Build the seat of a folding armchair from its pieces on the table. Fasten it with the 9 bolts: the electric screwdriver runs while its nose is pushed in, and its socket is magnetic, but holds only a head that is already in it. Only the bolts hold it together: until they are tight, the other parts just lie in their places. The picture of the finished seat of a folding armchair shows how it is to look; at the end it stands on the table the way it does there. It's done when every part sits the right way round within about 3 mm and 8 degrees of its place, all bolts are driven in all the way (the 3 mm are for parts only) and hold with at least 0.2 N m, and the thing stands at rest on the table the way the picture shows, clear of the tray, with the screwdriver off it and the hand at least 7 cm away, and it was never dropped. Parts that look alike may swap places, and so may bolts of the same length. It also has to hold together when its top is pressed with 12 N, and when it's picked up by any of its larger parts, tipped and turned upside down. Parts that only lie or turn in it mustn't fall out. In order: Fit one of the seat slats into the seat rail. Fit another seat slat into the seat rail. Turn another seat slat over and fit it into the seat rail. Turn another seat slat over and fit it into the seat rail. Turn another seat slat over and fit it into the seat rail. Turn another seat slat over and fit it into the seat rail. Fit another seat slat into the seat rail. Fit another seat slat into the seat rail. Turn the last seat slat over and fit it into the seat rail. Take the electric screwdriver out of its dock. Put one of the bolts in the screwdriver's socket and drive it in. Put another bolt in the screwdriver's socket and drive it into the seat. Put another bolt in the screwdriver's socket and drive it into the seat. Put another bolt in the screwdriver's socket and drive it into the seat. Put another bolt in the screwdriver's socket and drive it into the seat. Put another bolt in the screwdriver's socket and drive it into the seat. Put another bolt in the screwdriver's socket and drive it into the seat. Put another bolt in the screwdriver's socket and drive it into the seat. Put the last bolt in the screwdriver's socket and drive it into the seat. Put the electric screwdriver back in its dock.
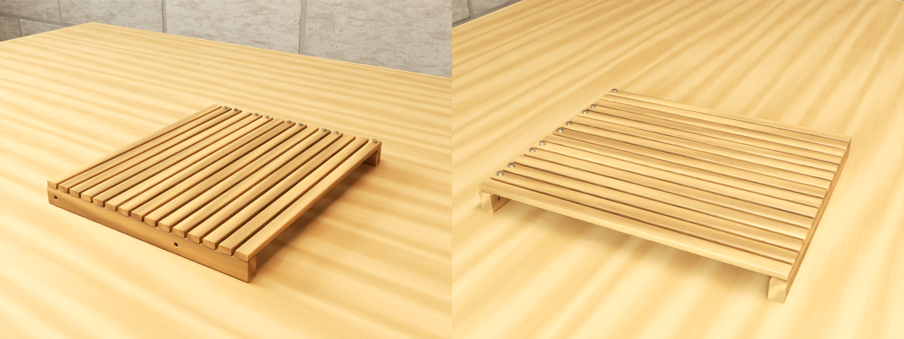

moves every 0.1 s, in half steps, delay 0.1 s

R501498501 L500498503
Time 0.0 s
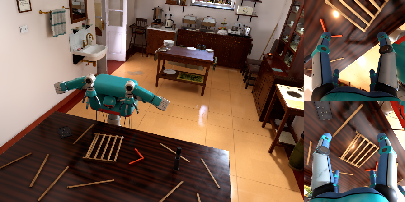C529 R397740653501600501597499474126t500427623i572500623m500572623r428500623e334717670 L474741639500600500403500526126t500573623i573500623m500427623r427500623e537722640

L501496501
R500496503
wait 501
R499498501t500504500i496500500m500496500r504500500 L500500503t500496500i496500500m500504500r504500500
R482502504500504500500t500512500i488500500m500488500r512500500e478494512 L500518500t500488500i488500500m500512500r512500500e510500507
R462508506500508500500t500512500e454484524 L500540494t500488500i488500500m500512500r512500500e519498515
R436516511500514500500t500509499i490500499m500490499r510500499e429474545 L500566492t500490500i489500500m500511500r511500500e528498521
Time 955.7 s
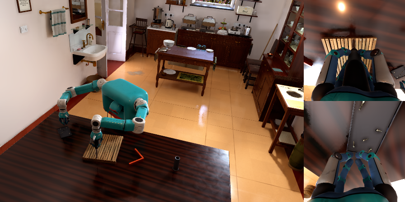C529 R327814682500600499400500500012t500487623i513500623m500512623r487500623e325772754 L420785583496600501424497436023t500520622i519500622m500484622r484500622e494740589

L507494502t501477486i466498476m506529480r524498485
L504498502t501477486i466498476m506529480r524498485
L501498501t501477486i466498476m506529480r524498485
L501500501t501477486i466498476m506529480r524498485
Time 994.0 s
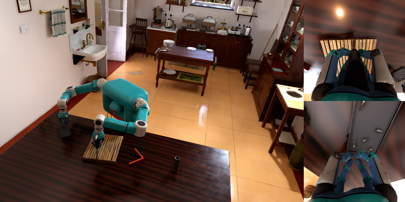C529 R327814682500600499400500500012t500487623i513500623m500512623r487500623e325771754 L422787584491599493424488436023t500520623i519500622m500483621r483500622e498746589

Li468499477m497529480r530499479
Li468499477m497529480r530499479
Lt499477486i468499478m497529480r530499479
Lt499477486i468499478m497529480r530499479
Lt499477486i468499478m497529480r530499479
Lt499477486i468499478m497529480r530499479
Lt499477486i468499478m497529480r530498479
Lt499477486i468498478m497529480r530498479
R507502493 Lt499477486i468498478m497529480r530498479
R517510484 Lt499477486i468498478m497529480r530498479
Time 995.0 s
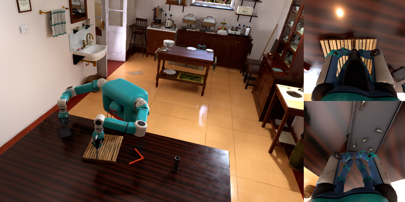C529 R327814682500600499400500500012t500487623i513500623m500512623r487500623e325771754 L422787584491599493424488436023t500520623i519500622m500483621r483500622e498746589

R525518479 Lt499477486i468498478m497529480r530498479
R526520478 Lt499477486i468498478m497529480r530498479
R520518484 Lt499477486i468498478m497529480r530498479
R512514492 Lt499477486i468498478m497529480r530498479
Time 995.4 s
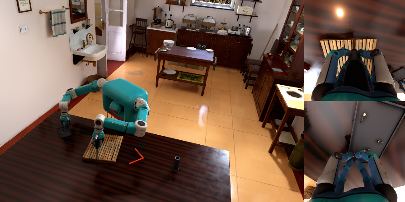C529 R332818678500600499400500500012t500487623i513500623m500512623r487500623e326773750 L422787584491599493424488436023t500520623i519500622m500483621r483500622e498746589

R503514497 Lt499477486i468498478m497529480r530498478
R500512500 Lt499477486i468498478m497529480r530498478
R500506500 Lt499477486i468498478m497529480r530498478
Lt499477486i468498478m497529480r530498478
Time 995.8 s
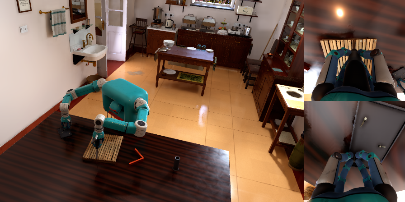C529 R333822677500600499400500500012t500487623i513500623m500512623r487500623e327775749 L422787584491599493424488436023t500520623i519500622m500483621r483500622e498746589

Lt499477486i468498478m497529480r530498478
Lt499477486i468498478m497529480r530498478
R500502503500502500500 Lt499477486i468498478m497529480r530498478
Lt499477486i468498478m497529480r530498478
Lt499477486i468498478m496529480r530498478
Lt499477486i468498478m496529480r530498478
R499502501 Lt499477486i468498478m496529480r530498478
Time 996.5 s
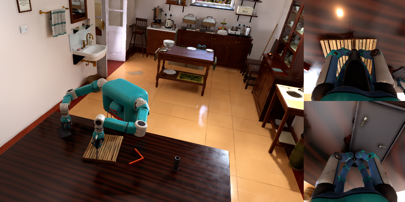C529 R333822677501600499400501501011t500488623i513500623m500512623r487500623e327776749 L422787584490599493424488436023t500520623i519500622m500483621r484500622e498746589

Lt499477486i468498478m496529480r531498478
Lt499477486i468498478m496529480r531498478
Rt500505500i495500500m500494500r505500500 Lt499477486i468498478m496529480r531498478
Lt499477486i468498478m496529480r531498478
Rt500505500i495500500m500494500r505500500 Lt499477486i468498478m496529480r531498478
Rt500505500i494500500m500494500r506500500 L503500497t499477486i468498478m496529480r531498478
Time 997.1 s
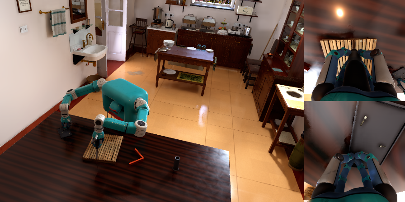C529 R333822677501600499400501501004t500492623i509500624m500508624r491500624e327776749 L422787584491599493424489436023t500520623i519500622m500483621r484500622e498746589

Rt500505500i494500500r506500500 Lt499477486i468498478m496529480r531498478
R501500501t500504498i493500497m500493497r506500497 Lt499477486i468498478m496529480r531498478
Rt500509495i486500493m500486493r513500493 Lt499477486i468498478m496529480r531498478
R501502501t500514492i481500488m500481488r519500488 Lt499477486i468498479m496529480r531498478
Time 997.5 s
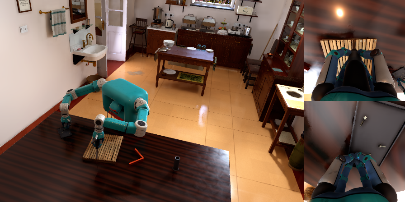C529 R333822677500600499400500501000t500493624i508500625m500506625r493500624e327776749 L422787584490599493424488436023t500520623i519500622m500483621r484500622e498746589

Rt500515492i479500487m500480487r520500488 Lt499477486i468498479m496529480r531498478
Rt500514492r519500488 Lt499477486i468498479m496529480r531498478
Rm500480489 Lt499477486i468498479m496529480r531498478
R500502500 Lt499477486i468498479m496529480r531498478
Rm500480488 Lt499477486i468498479m496529480r531498478
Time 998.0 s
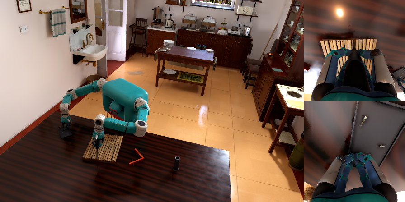C529 R333822677500600499400500501000t500494624i507500624m500504624r494500624e327776749 L422787584490599493424488436023t500520623i519500622m500483621r484500622e498746589

Rm500480488 Lt499477486i468498479m496529480r531498478
Lt499477486i469498479m496529480r531498478
Rm500481487 Lt499477486i469498479m496529480r531498478
Lt499477486i469498479m496529480r531498478
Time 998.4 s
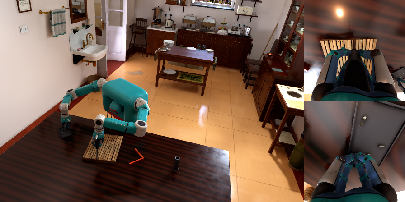C529 R333822677500600499400500501000t500494624i507500625m500504625r494500624e327776749 L422787584490599493424488436023t500520623i519500622m500483621r484500622e498746589

Lt499477486i469498479m496529480r531498478
Lt499477486i469498479m496529480r531498478
Rm500480488 Lt499477486i469498479m496529480r531498478
Lt499477486i469498479m496529480r531498477
Rm500481487e518548496 Lt499477486i469498479m496529480r531498477
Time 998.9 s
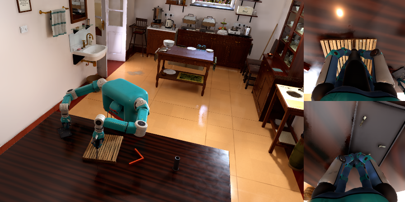C529 R333822677500600499400500501000t500494624i507500625m500504624r494500624e327776749 L422787584490599493424488436023t500520623i519500622m500483621r484500622e498746589

Lt499477486i469498479m496529480r531498477
R503502503m500480488 Lt499477486i469498479m496529480r531498477
Rm500481487 Lt499477486i469498479m496529480r531498477
Lt499477486i469498479m496529480r531498477
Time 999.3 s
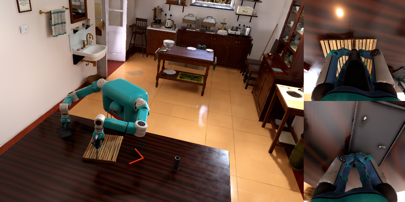C529 R333822676500600499400500501000t500494624i507500625m500504624r494500624e330781748 L422787584490599493424488436023t500520623i519500622m500483621r484500622e498747589

Lt499477486i469498479m496529480r531498477
Lt499477486i469498479m496529480r531498477
Rm500480488 Lt499477486i469498479m496529480r531498477
Lt499477486i469498479m496529480r531498477
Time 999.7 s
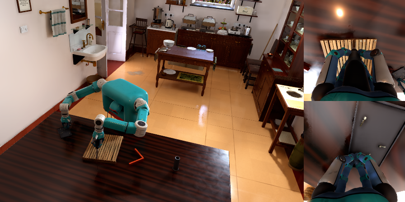C529 R333822676500600499400500501000t500494624i507500625m500504624r494500624e330781748 L422787584490599493424488436023t500520623i519500622m500483621r484500622e498747589

Lt499477486i469498479m496529480r531498477
Lt499477486i469498479m496529480r531498477
Lt499477486i469498479m496529480r531498477
Lt499477486i469498479m496529480r531498477
Lt499477486i469498479m496529480r531498477
Lt499477486i469498479m496529480r531498477
Lt499477486i469498479m496529480r531498477
Lt499477486i469498479m496529480r531498477
Lt499477486i469498479m495529480r531498477
Lt499477486i469498479m495529480r532498477
Lt499477486i469498479m495529480r532498477
Lt499477486i469498479m495529480r532498477
Lt499477486i469498479m495529480r532498477
Lt499477486i469498479m495529480r532498477
Lt499477486i469498479m495529480r532498477
Lt499477486i469498479m495529480r532498477
Lt499477486i469498479m495529480r532498477
Lt499477487i469498480m495529480r532498477
Lt499477487i469498480m495529480r532498477
Lt499477486i469498479m495529480r532498476
Lt499477486i469498479m495529480r532498476
Lt499477487i469498480m495529480r532498477
Lt499477487i469498480m495529480r532498477
Lt499477486i469498479m495529480r532498476
Lt499477486i469498479m495529480r532498476
Lt499477486i469498480m495529480r532498477
Lt499477487i469498480m495529480r532498477
Lt499477487i469498480m495529480r532498477
Lt499477487i469498480m495529480r532498477
Lt499477487i469498480m495529480r532498477
Lt499477487i469498480m495529480r532498477
Lt499477486i469498480m495529480r532498476
Lt499477486i469497480m495529480r532498476
Lt499477486i470497480m495529480r532498477
Lt499477486i470497480m495529480r532498477
Lt499477487i470497480m495529480r532498477
Lt499477487i470497480m495529480r532498477
Lt499477486i470497480m495529480r532498476
Lt499477486i470497480m495530480r532498476
Lt499477487i470497480m495530480r532498477
R501496501 L507500496498498504500t499477487i470497480m495529480r532498477
R501484501e494486500 L517500492501498513500t499477486i470497480m495529480r532498476
R501476501500496500500 L529502489504500521500t499477487i470497480m495530480r531498477
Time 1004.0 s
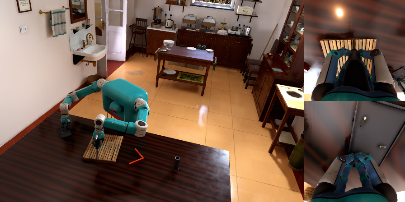C529 R333822677500600499400500501000t500494624i507500625m500504625r494500624e330781748 L422787584489599494424488436023t500520623i519500622m500484622r484500622e499747589

R500474500499490499500e490474501 L539506488505500528500t499477487i470497480m495530480r531498478
R499482499499472496500 L541508488506498533500t499477486i470497480m495530479r531498477
R496488496499450493500 L541512488506498533500t499477486i470497480m495530479r531498477
R495490494496434493500 L539514488505500531500t499477486i470497480m495529479r532498476
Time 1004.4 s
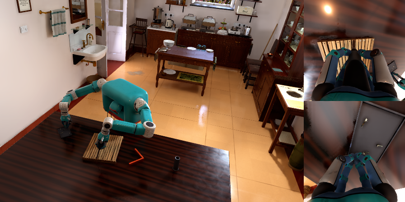C529 R333818676502600499400502491000t500494624i507500625m500504625r494500624e328777749 L428788583470595499428476435023t500520623i519500622m500484622r484500622e516748590

R495490494492426491500 L534514490505500528500t499477486i470497480m495529479r532498476
R496492493492424491500 L526508492504498521500t499477486i470497480m495529479r531498477
R495490491492422491500 L513500493t499477486i470497480m495529479r531498477
R495490491489420491500 L504486496t499477486i470497480m495529479r532498476
